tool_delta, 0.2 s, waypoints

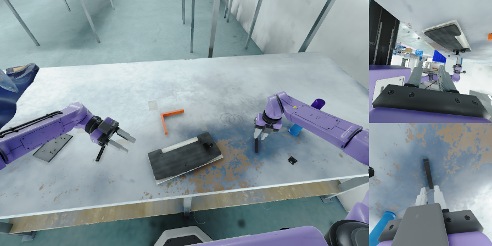R 353 638 430, 1 100 0, -96 1 26, 21. L -209 528 312, 84 41 -34, 38 0 93, 39. Base. Camera 677, 0 78 62, 100 0 0

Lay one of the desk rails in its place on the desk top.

R500500503500500500500 L500500500500500500500 B500500500
